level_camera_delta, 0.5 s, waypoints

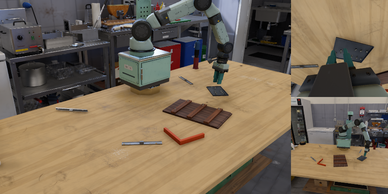R 462 598 1644, -12 99 -4, 49 2 -87, 26. Camera 647, 0 40 92, 100 0 0

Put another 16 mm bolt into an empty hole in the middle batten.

R490497491474517559500
